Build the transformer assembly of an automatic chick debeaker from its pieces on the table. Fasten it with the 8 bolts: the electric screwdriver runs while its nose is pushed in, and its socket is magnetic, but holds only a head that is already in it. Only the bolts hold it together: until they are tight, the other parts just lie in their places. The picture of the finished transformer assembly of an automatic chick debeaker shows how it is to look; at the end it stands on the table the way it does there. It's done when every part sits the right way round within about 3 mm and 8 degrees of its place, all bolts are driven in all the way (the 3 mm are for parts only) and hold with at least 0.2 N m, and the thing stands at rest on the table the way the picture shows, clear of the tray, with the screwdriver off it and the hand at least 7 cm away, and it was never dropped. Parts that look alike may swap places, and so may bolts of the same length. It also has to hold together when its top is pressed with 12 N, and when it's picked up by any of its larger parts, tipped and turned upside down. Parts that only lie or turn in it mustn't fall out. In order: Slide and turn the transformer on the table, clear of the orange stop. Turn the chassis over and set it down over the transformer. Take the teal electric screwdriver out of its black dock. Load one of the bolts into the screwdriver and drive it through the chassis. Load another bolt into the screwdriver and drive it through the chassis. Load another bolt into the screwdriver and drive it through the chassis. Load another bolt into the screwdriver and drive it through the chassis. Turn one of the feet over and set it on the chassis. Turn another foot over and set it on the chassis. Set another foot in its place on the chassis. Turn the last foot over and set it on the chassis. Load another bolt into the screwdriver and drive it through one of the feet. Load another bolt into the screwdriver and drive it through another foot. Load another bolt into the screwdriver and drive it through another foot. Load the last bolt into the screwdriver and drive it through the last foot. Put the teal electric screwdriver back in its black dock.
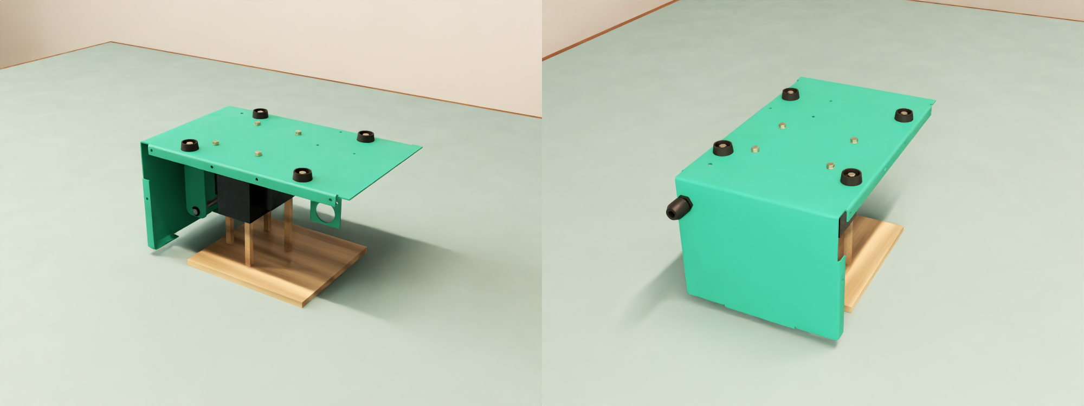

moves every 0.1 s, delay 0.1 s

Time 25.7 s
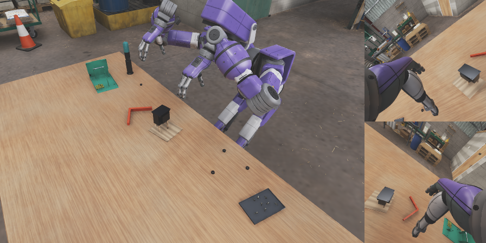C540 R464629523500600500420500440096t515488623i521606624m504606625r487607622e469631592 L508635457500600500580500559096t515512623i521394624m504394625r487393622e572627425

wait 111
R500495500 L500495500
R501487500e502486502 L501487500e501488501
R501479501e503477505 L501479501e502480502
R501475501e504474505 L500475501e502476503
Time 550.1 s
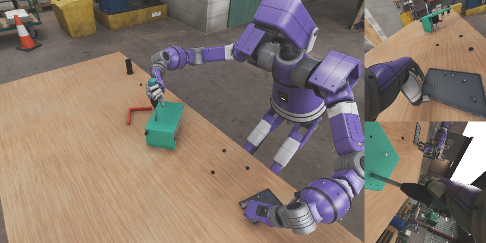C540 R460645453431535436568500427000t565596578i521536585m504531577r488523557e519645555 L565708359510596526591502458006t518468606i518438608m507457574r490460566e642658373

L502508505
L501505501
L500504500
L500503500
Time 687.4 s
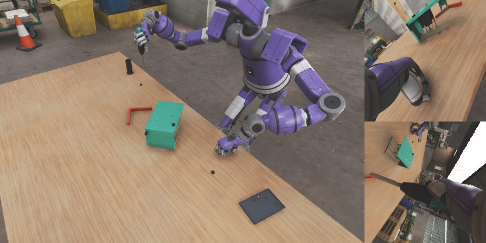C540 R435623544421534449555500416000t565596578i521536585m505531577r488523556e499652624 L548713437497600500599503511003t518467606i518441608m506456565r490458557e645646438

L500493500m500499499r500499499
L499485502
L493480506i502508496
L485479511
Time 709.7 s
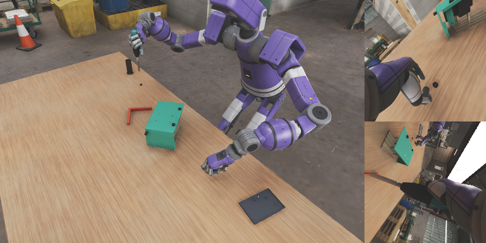C540 R430623536421534449555500416000t565596578i521536585m505531577r488523556e494652616 L532706405497600500599503511013t517473607i517434608m506457574r490459566e628651428

L500516506
L500513503
L500506500
hold
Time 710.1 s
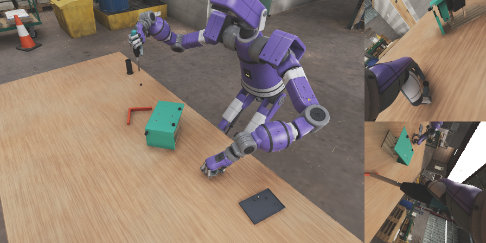C540 R430623536421534449555500416000t565596578i521536585m505531577r488523556e494652616 L531713408497600500599503511013t517473607i517434608m506457574r490459566e627653428

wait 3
Li500499500
hold
Lt501495500i501505500
hold
hold
Lt500498500i500505500
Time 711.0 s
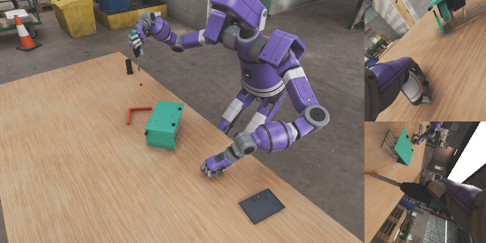C540 R430623536421534449555500416000t565596578i521536585m505531577r488523556e494652616 L531713408497600500599503511008t518470606i518437608m506457574r490459566e627653428

Li500505500
Lt499498500i500505500
Lt500501500i500501500
Lt500498499i500502499m500500499r500500499
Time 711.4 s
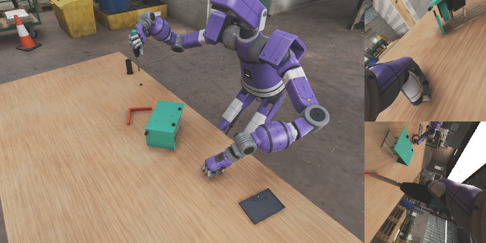C540 R430623536421534449555500416000t565596578i521536585m505531577r488523556e494652616 L531713408497600500599503511004t518468606i518441608m506457574r490459566e627653428

Lt501496497i501504497m500500497r500500497
Lt501494497i501505497
Lt501494497i502507497m500500497r500500497
Li501508497m500500497r500500497
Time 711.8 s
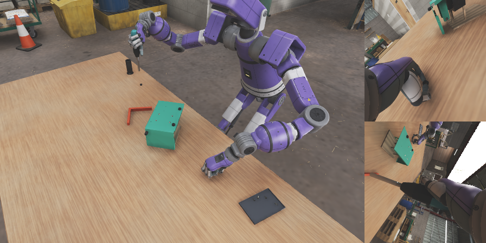C540 R430623536421534449555500416000t565596578i521536585m505531577r488523556e494652616 L531713408497600500599503511003t518467606i518441607m506456572r490459564e627653428

Lm500500497
Lm500500497r500500497
Lm500500497r500499497
Lm500500497
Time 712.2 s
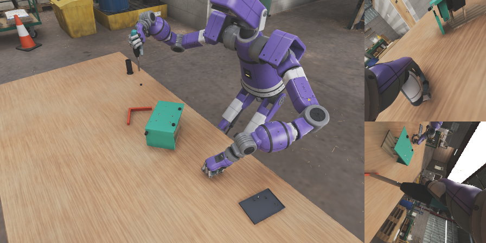C540 R430623536421534449555500416000t565596578i521536585m505531577r488523556e494652616 L531713408497600500599503511003t518467606i518441608m506456568r490459560e627653429

L500499500m500500497r500499497
L500491500500502499500m500500497
L499481500500504500500t500494497m500499498r500499498
L499472500500506500500m500499498
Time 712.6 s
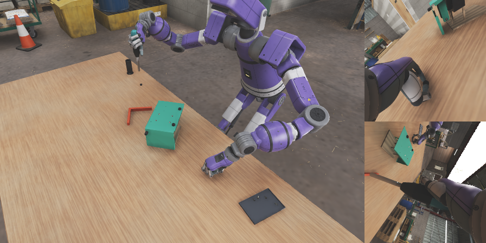C540 R430623536421534449555500416000t565596578i521536585m505531577r488523556e494652616 L532712408498600500599502510003t518467606i518441608m506456564r490458557e627653428

L500465500500507500500m500499499r500499499
L501460500500509500500
L501458501500509500500
L500456500500509500500
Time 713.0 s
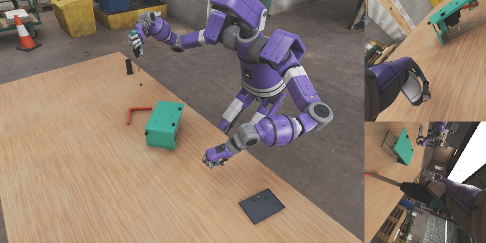C540 R430623536421534449555500416000t565596578i521536585m505531577r488523556e494652616 L531697408497600500600503499004t518467606i518441608m506455563r490457556e628648426

L498454499501510500500
L496456501501510500500
L491461505500509500500
L479474514500507500500
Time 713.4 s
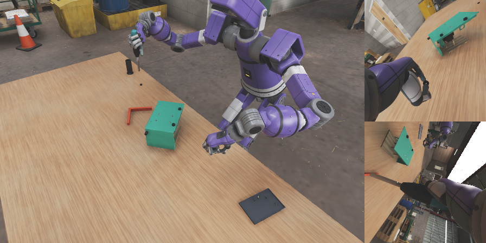C540 R430623536421534449555500416000t565596578i521536585m505531577r488523556e494652616 L531678409497600500599503485004t518467606i518441608m506455563r490457555e625643424

L468488521500505499500e468501496
L463497523500504499500
L463500523500503500500
L463501524500503501500
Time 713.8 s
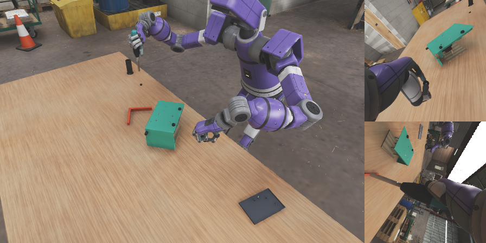C540 R430624536421534449555500416000t565596578i521536585m505531577r488523556e494652616 L519671416498600500597502476004t518467606i518441608m506455563r490457555e612643422

L463501523500503501500
L463501523500503500500
L464501521500503500500
L463501522500503501500
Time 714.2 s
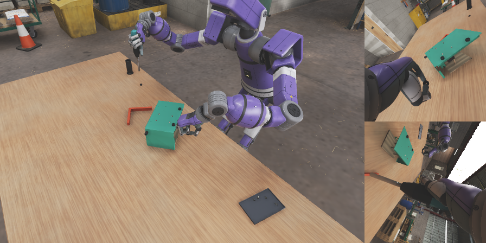C540 R430623536421534449555500416000t565596578i521536585m505531577r488523556e494652616 L502671427498600501596502471004t518467606i518441608m506455563r490457555e595645425

L463502524500503501500
L463501525499503501500
L463501524499503500500
L463500523500503500500e465492516
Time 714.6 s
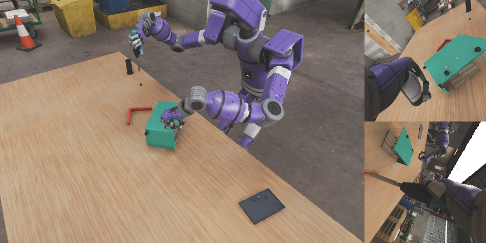C540 R430623536421534449555500416000t565596578i521536585m505531577r488523556e494652616 L486672438498600501594502467004t518467606i518441608m506455563r490457555e579645430

L462500524500503501500
L462499524500503501500
L464501524500503501500
L470505520
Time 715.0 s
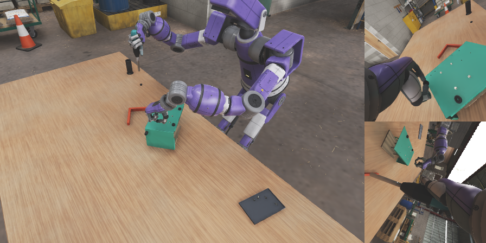C540 R430623536421534449555500416000t565596578i521536585m505531577r488523556e494652616 L469672448498600502593502462004t518467606i518441608m506455563r490457555e563642439

L478508515499501500500
L489505508
hold
L500500500500500501500
